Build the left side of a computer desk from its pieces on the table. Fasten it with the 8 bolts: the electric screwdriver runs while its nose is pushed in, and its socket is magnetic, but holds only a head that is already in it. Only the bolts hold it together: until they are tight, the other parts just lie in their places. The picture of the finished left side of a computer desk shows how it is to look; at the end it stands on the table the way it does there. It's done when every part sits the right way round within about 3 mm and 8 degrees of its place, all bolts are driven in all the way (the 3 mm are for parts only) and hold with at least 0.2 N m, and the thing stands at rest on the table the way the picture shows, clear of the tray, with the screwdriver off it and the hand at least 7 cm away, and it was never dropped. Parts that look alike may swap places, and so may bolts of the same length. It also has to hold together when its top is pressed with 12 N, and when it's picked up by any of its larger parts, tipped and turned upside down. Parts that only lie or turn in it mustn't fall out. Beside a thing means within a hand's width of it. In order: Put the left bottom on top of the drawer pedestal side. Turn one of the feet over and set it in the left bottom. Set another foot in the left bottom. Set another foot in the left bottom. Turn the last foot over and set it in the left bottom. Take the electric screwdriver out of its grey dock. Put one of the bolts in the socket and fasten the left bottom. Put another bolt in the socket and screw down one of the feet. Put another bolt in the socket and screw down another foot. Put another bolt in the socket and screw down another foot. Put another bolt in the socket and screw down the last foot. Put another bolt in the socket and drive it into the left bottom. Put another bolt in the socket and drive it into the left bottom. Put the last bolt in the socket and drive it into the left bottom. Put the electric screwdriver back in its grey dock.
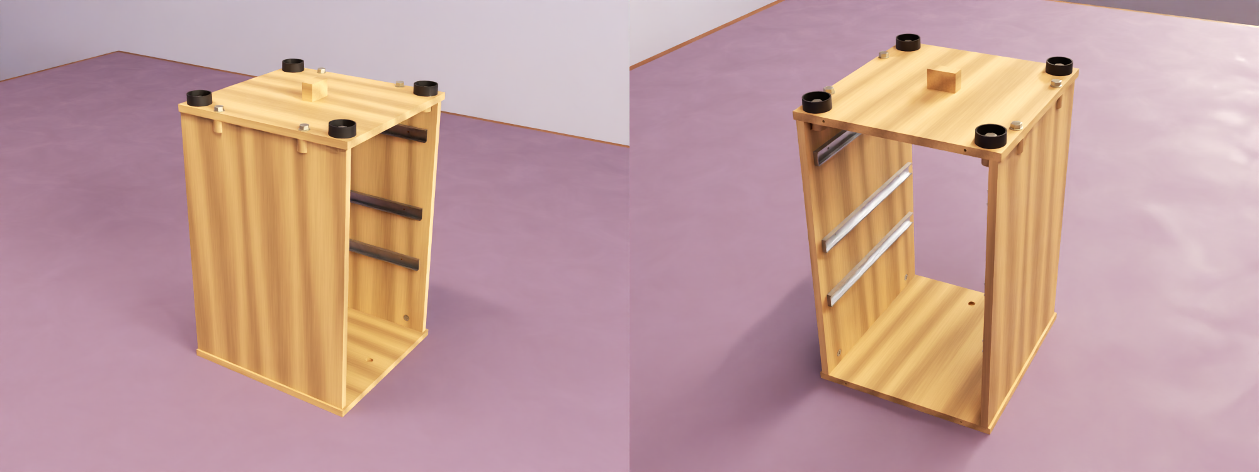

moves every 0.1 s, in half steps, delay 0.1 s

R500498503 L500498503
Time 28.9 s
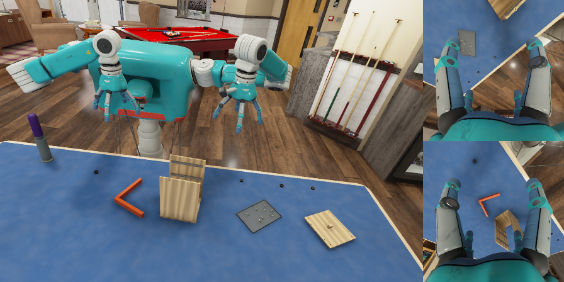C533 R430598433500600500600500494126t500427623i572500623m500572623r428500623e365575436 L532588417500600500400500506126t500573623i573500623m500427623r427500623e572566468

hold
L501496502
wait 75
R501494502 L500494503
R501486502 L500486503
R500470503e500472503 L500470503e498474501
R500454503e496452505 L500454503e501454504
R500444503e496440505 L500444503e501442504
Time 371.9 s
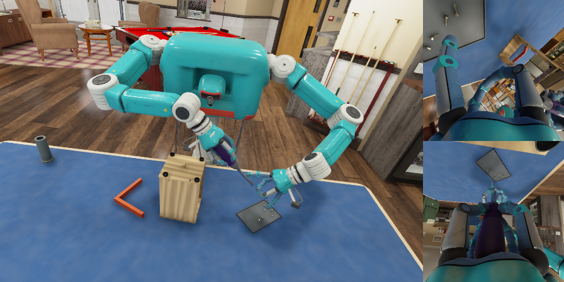C533 R528615400568573490556458571025t500481623i519500623m500519622r481500623e424582432 L558647397427568507479487403000t500505611i576500622m500494611r424500622e640594449

Ri470496481r530496481
Ri471496482r530496481
Ri471496482r530496481
Ri471496481r530496480
Ri470496481r530496481
Ri470496481r530496481
Ri471496482r530496481
Ri471496482r530496481
Ri471496481r530496481
Ri470496481r530496481 Lm500507494
Ri471496481r530496481
Ri471496482r530496481
Ri471496482r530496481
Ri471496481r530496481 L496490501
Ri470496481r530496481 L490482500
Ri471496481r530496481 L487478502
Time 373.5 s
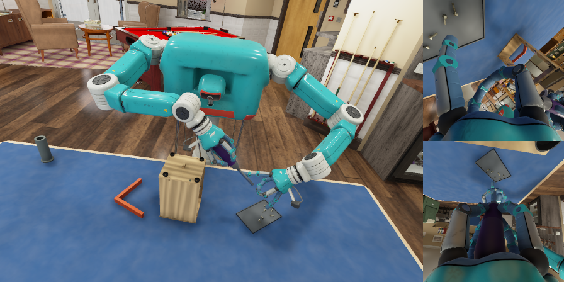C533 R528615400568573490556458571025t500481623i519500623m500519622r481500623e424582432 L557645397427568507479487403000t500505611i576500622m500494611r424500622e640593448

Ri471496482r530496481 L485478503
Ri471496482r530496481 L487482502
Ri471496481r530496481 L490484503
Ri471496481r530496481 L492486503
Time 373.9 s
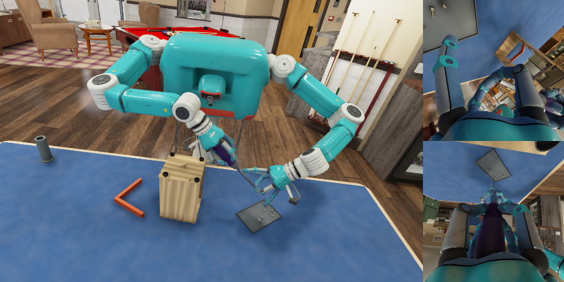C533 R528615400568573490556458571025t500481623i519500623m500519622r481500623e424582432 L554643397427568507479487403000t500505611i576500622m500494611r424500622e640592447

Ri471496481r530496481 L495490503
Ri471496481r530496481 L497492502t500499499m500506495
Ri471496482r530496481 L498494501i502500499r498500499
Ri471496482r530496481 Li504500498r496500498
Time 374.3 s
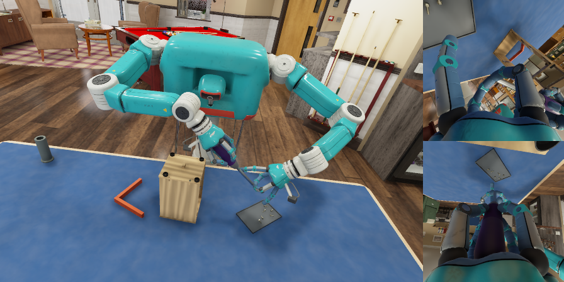C533 R528615400568573490556458571025t500481623i519500623m500519622r481500623e424582432 L553641397427568507479487403000t500505611i576500622m500495611r424500622e639592447

Ri471496481r530496481 Lt500498499
Ri471496481r530496481 Lt500497498i501500499r499500499
R500496503i471496482r530496481 Li499500501r501500500
Ri471496482r530496481 Li497500501r502500501
Ri471496482r530496481 Lm500507494r502500501
Ri471496481r530496481 Li498500501
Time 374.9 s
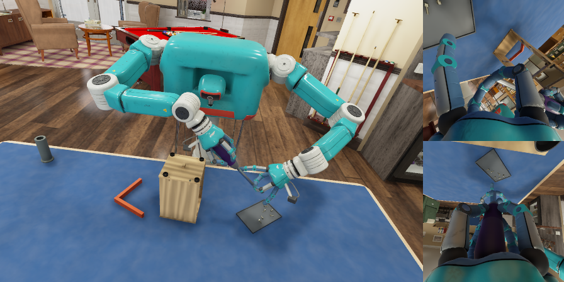C533 R528615400568573490556458571025t500481623i519500623m500519622r481500623e424582432 L553641397427568507479487403000t500505611i576500621m500495611r423500621e639592447

Ri471496481r530496481 Lr502500501
Ri471496482r530496481
Ri471496482r530496481 Li499500500
Ri471496482r530496481
Ri471496481r530496481
Ri471496481r530496481
Ri471496482r530496481
R501496502488488501500i471496482r530496481
R501496504471472504500i471496482r530496481
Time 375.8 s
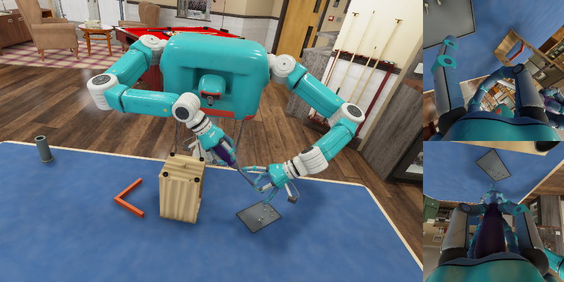C533 R527615400568573490556458571025t500481623i519500623m500519622r481500623e424582432 L553641397427568507479487403000t500505611i575500622m500495611r425500622e639592447

R501496504460462506500i471496481r530496481
R501494504457458506500i471496481r530496481
R501494502468468503500i471496481r530496481
Ri471496482r530496481
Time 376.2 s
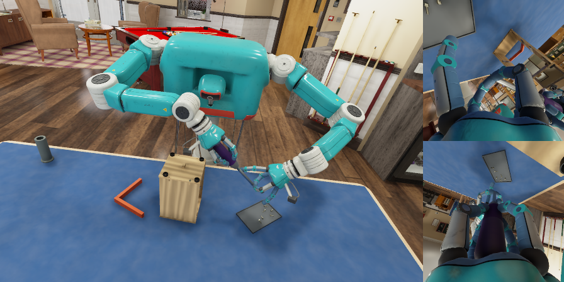C533 R528615400568572488533484593025t500481623i519500623m500519622r481500623e424581432 L553641397427568507479487403000t500505611i575500622m500495611r425500622e639592447

R501494502512510499500i471496482r530496481
R501494502537536496500i471496481r530496481
R500494500553552495500i471496481r530496481
R499494498557558494500i471496481r530496481
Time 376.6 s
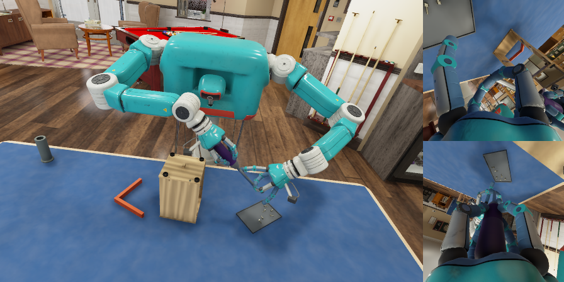C533 R528615400568572489545470584025t500481623i519500623m500519622r481500623e424582432 L553641397427568507479487403000t500505611i575500622m500495611r425500622e639592447

R500496500557558494500i471496482r530496481
R500496500557556494500i471496482r530496481
R498498501542542497500i471496482r530496481
R500498503519520499500i471496481r530496481
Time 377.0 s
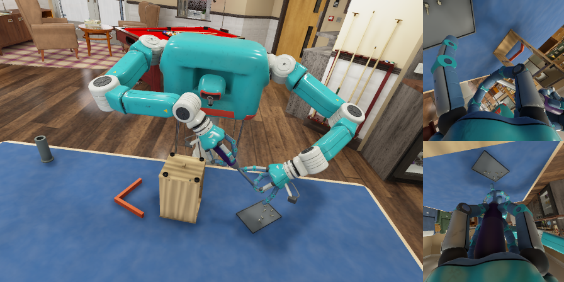C533 R528615399567574492570441540025t500481623i519500623m500519622r481500623e426583432 L553641397427568507479487403000t500505611i575500622m500495611r425500622e639592447

R500496503488488501500i471496482r530496481
R501496504458458503500i471496482r530496481
R501496504440442506500i471496482r530496481
R500494503437438508500i471496482r530496481
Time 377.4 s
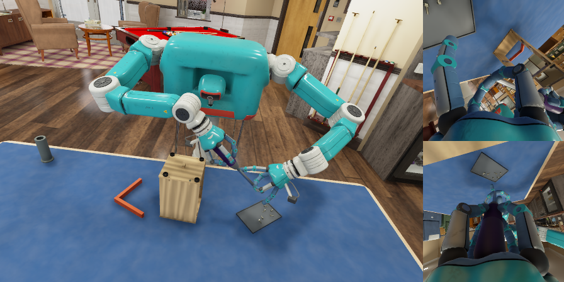C533 R528616400568573491563449559025t500481623i519500623m500519622r481500623e425583432 L553641397427568507479487403000t500505611i575500622m500494611r425500622e639592447

R501494502439440507500i471496481r530496481
R502496503440440506500i471496481r530496481
R500496503455456505500i471496481r530496481
R500496503480480502500i471496482r530496481
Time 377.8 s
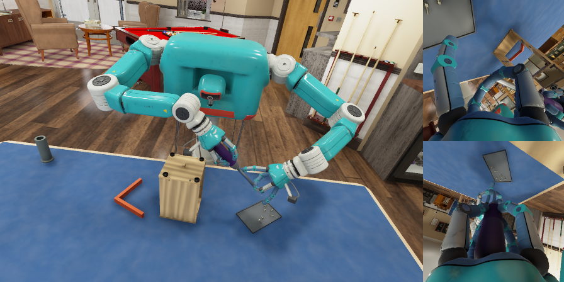C533 R528615400569572488529487595025t500481623i519500623m500519622r481500623e424582432 L553641397427568507479487403000t500505611i575500622m500494611r425500622e639592447

R501496502512512499500i471496481r530496481
R501496502544544496500i471496481r530496481
R501496502561562493500i471496481r530496481
R500494503566566493500i471496481r530496481 L500496503
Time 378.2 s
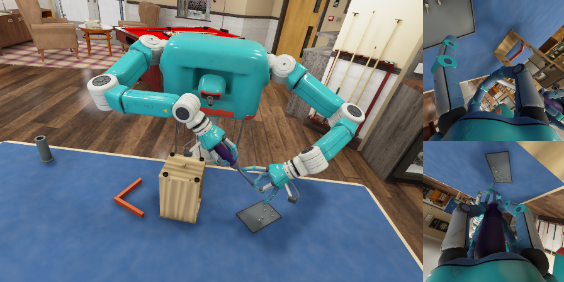C533 R528615400568572489544472585025t500481623i519500623m500519622r481500623e425583432 L553641397427568507479487403000t500505611i575500622m500495611r425500622e639592447

R500494503566564493500i471496481r530496481
R501496502566564493500i471496482r530496481
R501496502548548495500i471496482r530496481
R501494502522522499500i471496482r530496481 Lm500506495
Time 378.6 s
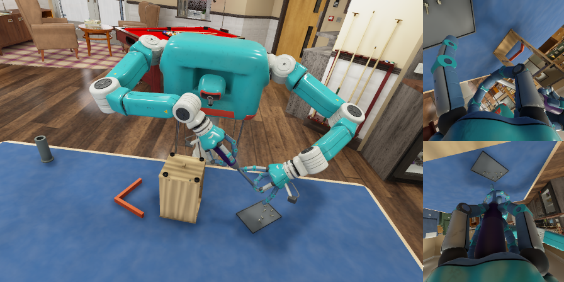C533 R528616400567573492570441541025t500481623i519500623m500519622r481500623e426585432 L553641397427568507479487403000t500506611i575500622m500495610r425500622e640592447

R501494502491492501500i471496482r530496481
R501496502463464504500i471496481r530496481
R500496503452452505500i471496482r530496481
R500496503452452505500i471496482r530496481
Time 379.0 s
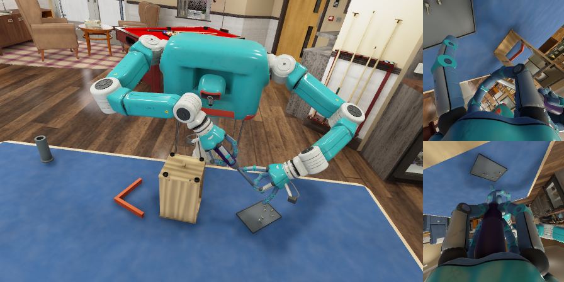C533 R528616400567574491567445550025t500481623i519500623m500519622r481500623e426585432 L553641397427568507479487403000t500506611i575500622m500495610r425500622e640592447

R501496502465466503500i471496482r530496481
Ri471496481r530496481 Lm500506496
Ri471496482r530496481
Ri471496482r530496481
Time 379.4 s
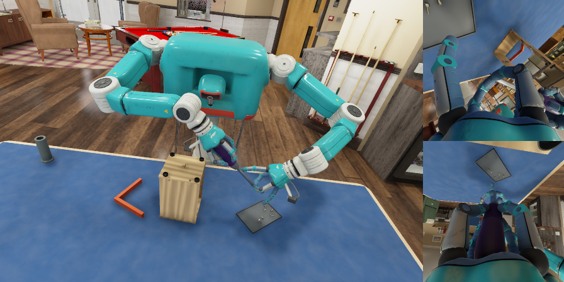C533 R528616400568573490556458572025t500481623i519500623m500519622r481500623e425584432 L553642397427568507479487403000t500505611i575500622m500495610r425500622e640592447

Ri471496482r530496481
Ri471496482r530496481e514550512
Ri471496482r530496481
Ri471496482r530496481
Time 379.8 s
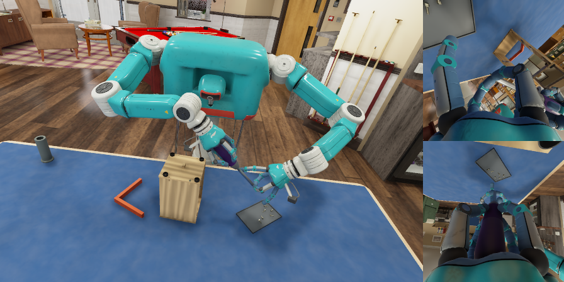C533 R528616400568573490556458571025t500481623i519500623m500519622r481500623e427591434 L553642397427568507479487403000t500506611i575500622m500495610r425500622e640592447

Ri471496481m499475485r530496481 Lt500498499m500502499
Ri471496482r530496481 Li505500498r495500498
R500496503i471496481m499475485r530496481 L498496501i507500497r493500496
Ri471496482r530496481 L498498501i508500496r492500496
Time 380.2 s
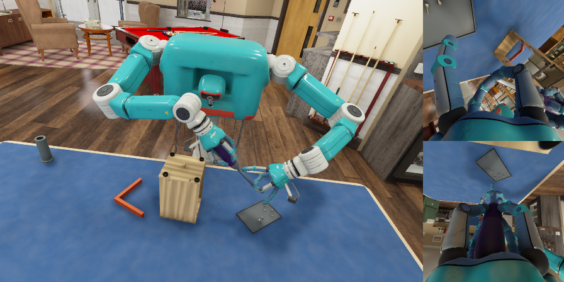C533 R528615400568573490556458571025t500481623i519500623m500519622r481500623e427591434 L553641397427568507479487403000t500505611i579500620m500495611r421500621e640592447

Ri471496482r530496481 L501498502i506500497r494500496
Ri471496482r530496481 L504500502t500498498r496500497
Ri471496482r530496481 L506502501i503500498r497500498
Ri471496482r530496481 L508504501
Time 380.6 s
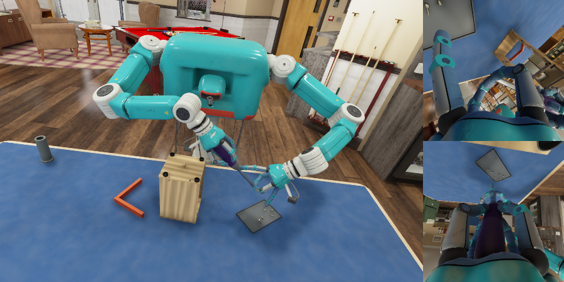C533 R528616400567573490556458571025t500481623i519500623m500519622r481500623e427591434 L553642397427568507479487403000t500505611i585500617m500495611r416500617e639592447

Ri471496481m499475485r530496481 L511508502
Ri471496482m499475486r530496481 L516512501
Ri471496481m499475485r530496481 L517512500
Ri471496481m499475485r530496481 L514510500m500502499
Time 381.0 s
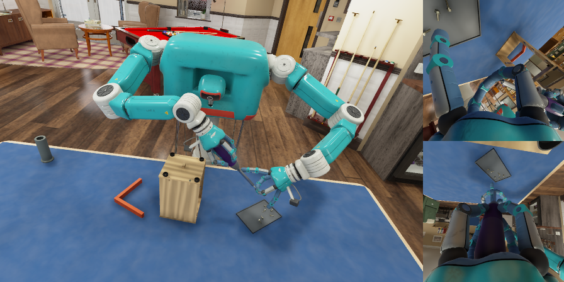C533 R528616400568573490556458571025t500481623i519500623m500519622r481500623e427591434 L556645397427568507479487403000t500504610i586500616m500495610r414500616e640593448

Ri471496481m499475485r530496481 L511508502
Ri471496482m499475485r530496481 L507502503
Ri471496482m499475485r530496481
Ri471496481m499475485r530496481
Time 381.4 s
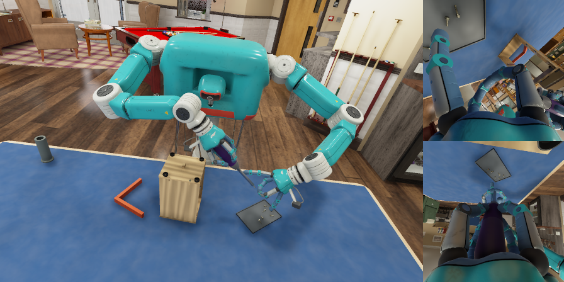C533 R528616400568573490556458571025t500481623i519500623m500519622r481500623e427591434 L558647397427568507479487403000t500504610i586500616m500495610r414500616e640594449

Ri471496481m499475485r530496481
Ri471496481m499475485r530496481
Ri471496482m499475486r530496481
Ri471496482m499475486r530496481
Ri471496481m499475485r530496481
Ri471496482m499475485r530496481
Ri471496482m499475485r530496481
Ri471496482m499475485r530496481
Ri471496481m499475485r530496481
Ri471496481m499475485r530496481
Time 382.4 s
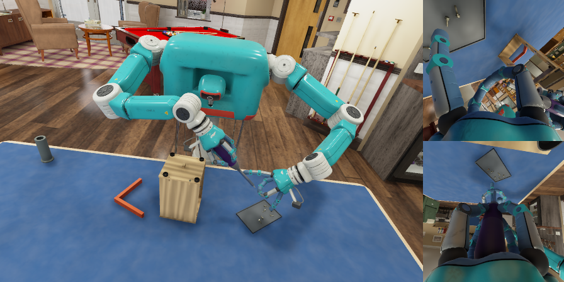C533 R528616400568573490556458571025t500481623i519500623m500519622r481500623e427591434 L558647397427568507479487403000t500504610i586500616m500495610r414500616e640594449

Ri471496482m499475485r530496481
Ri471496482m499475485r530496481
Ri471496482m499475485r530496481
Ri471496482m499475485r530496481
Ri471496482m499475485r530496481
Ri471496482m499475485r530496481
Ri471496482m499475485r530496481
Ri471496482m499475485r530496481
Ri471496482m499475485r530496481
Ri471496482m499475485r530496481
Ri471496482m499475485r530496481
Ri471496482m499475485r530496481
Ri471496482m499475485r530496481
Ri471496482m499475485r530496481
Ri471496482m499475485r530496481
Ri471496482m499475485r530496481
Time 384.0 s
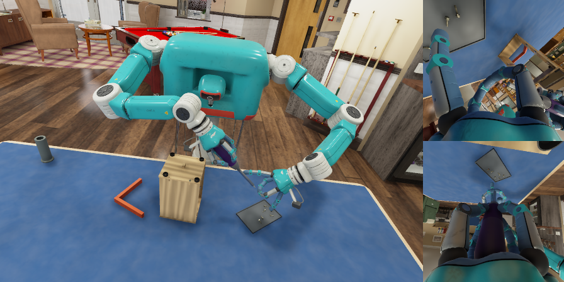C533 R528616400568573490556458571025t500481623i519500623m500519622r481500623e427591434 L558647397427568507479487403000t500504610i586500616m500495610r414500616e640594449

Ri471496482m499475485r530496481
Ri471496482m499475485r530496481
Ri471496482m499475485r530496481
Ri471496482m499475485r530496481
Ri471496482m499475485r530496481
Ri471496482m499475485r530496481
Ri471496482m499475485r530496481
Ri471496482m499475485r530496481
Ri471496482m499475485r530496481
Ri471496482m499475485r530496481
Ri471496482m499475485r530496481
Ri471496482m499475485r530496481
Ri471496482m499475485r530496481
Ri471496482m499475485r530496481
Ri471496482m499475485r530496481
Ri471496482m499475485r530496481
Ri471496482m499475485r530496481
Ri471496482m499475485r530496481
Ri471496482m499475485r530496481
Ri471496482m499475485r530496481
Ri471496482m499475485r530496481
Ri471496482m499475485r530496481
Ri471496482m499475485r530496481
Ri471496482m499475485r530496481
Ri471496482m499475485r530496481
Ri471496482m499475485r530496481
Ri471496482m499475485r530496481
Ri471496482m499475485r530496481
Ri471496482m499475485r530496481
Ri471496482m499475485r530496481
Ri471496482m499475485r530496481
Ri471496482m499475485r530496481
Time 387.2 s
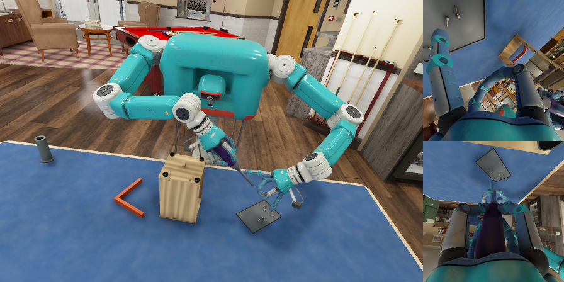C533 R528616400568573490556458571025t500481623i519500623m500519622r481500623e427591434 L558647397427568507479487403000t500504610i586500616m500495610r414500616e640594449

Ri471496482m498475485r530496481
Ri471496482m498475485r530496481
Ri471496482m498475485r530496481
Ri471496482m498475485r530496481
Ri471496482m498475485r530496481
Ri471496482m498475485r530496481
Ri471496482m498475485r530496481
Ri471496482m498475485r530496481
Ri471496482m498475485r530496481
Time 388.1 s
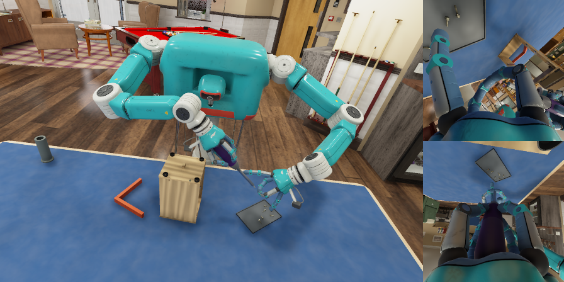C533 R528616400568573490556458571025t500481623i519500623m500519622r481500623e427591434 L558647397427568507479487403000t500504610i586500616m500495610r414500616e640594449

Ri471496482m498475485r530496481
Ri471496482m498475485r530496481
Ri471496482m498475485r530496481
Ri471496482m498475485r530496481
R498494501i471496482m498475485r530496481 L501494502i501500500
R491486504i471496482m498475485r530496481 L510486500t500501500i503500498m500500499r497500498
R481474504i471496482m498475485r530496481 L522478499500500497500t500504500i507500495m500496500r493500495
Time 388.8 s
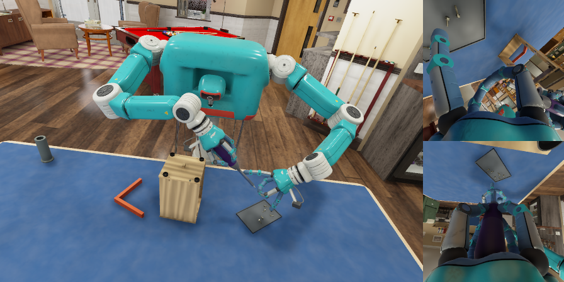C533 R527615400568573490556458571025t500481623i519500623m500519622r481500623e426590434 L559646397427568507479487403000t500505610i587500616m500495610r413500616e641593449

R466456504504504502500i471496482m498475485r530496481 L534476503503496490500t500508501i509500493m500492501r491500493
R456442504511512505500i471496482m498475485r530496481 L538480505508490480500r492500494
R458432503525526507500i471496482m498475485r530496481 L533500511513482466500
R464428498538540512500i471496482m498475485r530496481 L522522517515476455500
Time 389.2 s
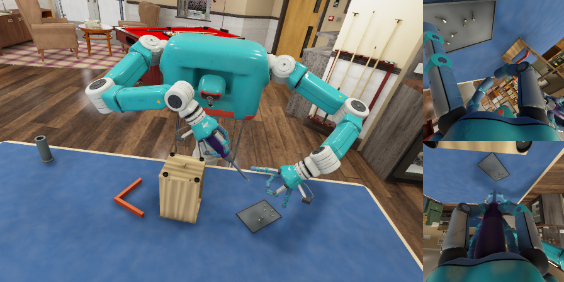C533 R520606400565575490562455565025t500481623i519500623m500519622r481500623e422586434 L566643397435575506483493402009t500512611i595500609m500489611r405500609e644588450

R474426494544552518500i471496482m498475485r530496481 L517532520513472449500
R475426493548562520500i471496482m498475485r530496481 L517536520512468448500
R471438491547566521500i471496482m498475485r530496481 L514538520507466448500
R461450486545568522500i471496482m498475485r530496481 L511538519505466448500
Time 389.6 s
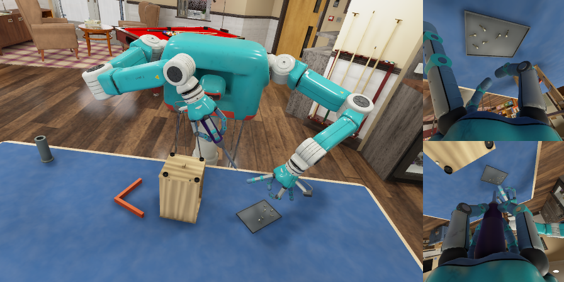C533 R513591398549587494587452510025t500481623i519500623m500519622r481500623e425569430 L571653401470596503508505400011t500512611i596500609m500488611r403500608e641582444

R448466483541570523500i471496482m498475485r530496481 L510538517502468454500
R440476481536572523500i471496482m498475485r530496481 L510536515499472461500
R436478482533574523500i471496482m498475485r530496481e492456503 L507528510499482474500
R434478483530576525500i471496482m498475485r530496481 L502518506498490487500e484512492
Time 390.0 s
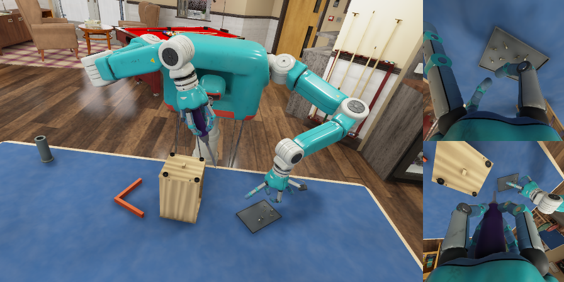C533 R502586395533594498585469458025t500481623i519500623m500519622r481500623e425562429 L573660404497600500527501404011t500512611i596500609m500488611r403500608e636584439

R436478482524574527500i471496482m498475485r530496481e497460502 L501508504499496496500
R437484481521576527500i471496482m498475485r530496481 Le500508500
R438478478517576527500i471496482m498475485r530496481e499452506
R440492481516572526500i471496482m498475485r530496481e500452507 L501498504
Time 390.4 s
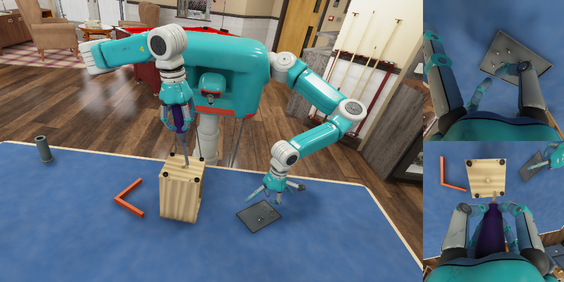C533 R485583390511599503545498411025t500481622i519500623m500519622r481500623e424552430 L574663404500600500530500405011t500512611i596500609m500488611r403500608e633585438

R451490483508558521500i471496482m498475485r530496481e500454507
R466506490504542517500i471496482m498475485r530496481e502472506
R481506494501524509500i471496482m498475485r530496481 L500496500
R492508499501510504500i471496482m498475485r530496481
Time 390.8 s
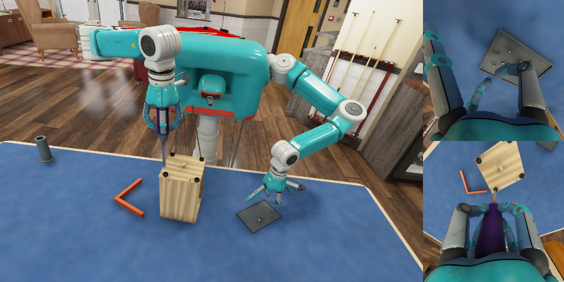C533 R477584387501600506513505401025t500481622i519500623m500519622r481500623e424545431 L574662404500600500530500405011t500512611i596500609m500488611r403500608e634586438

Ri471496482m498475485r530496481
Ri471496482m498475485r530496481
Ri471496482m498475485r530496481
Ri471496482m498475485r530496481
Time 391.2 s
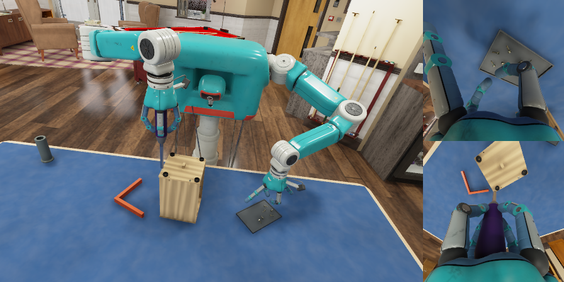C533 R477585386500600506512506401025t500481622i519500623m500519622r481500623e424545431 L574662404500600500530500405011t500512611i596500609m500488611r403500608e634586438

Ri471496482m498475485r530496481
Ri471496482m498475485r530496481
Ri471496482m498475485r530496481
Ri471496482m498475485r530496481
Ri471496482m498475485r530496481
Ri471496482m498475485r530496481
Ri471496482m498475485r530496481
Ri471496482m498475485r530496481
Ri471496482m498475485r530496481
Ri471496482m498475485r530496481
Ri471496482m498475485r530496481
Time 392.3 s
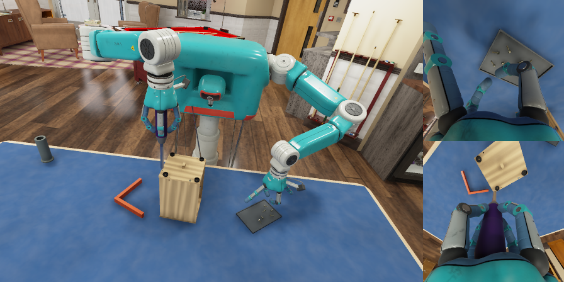C533 R477585386500600506512506401025t500481622i519500623m500519622r481500623e424545431 L574662404500600500530500405011t500512611i596500609m500488611r403500608e634586438

Ri471496482m498475485r530496481
Ri471496482m498475485r530496481
Ri471496482m498475485r530496481
Ri471496482m498475485r530496481
Ri471496482m498475485r530496481
Ri471496482m498475485r530496481
Ri471496482m498475485r530496481
Ri471496482m498475485r530496481
Ri471496482m498475485r530496481
Ri471496482m498475485r530496481
Ri471496482m498475485r530496481
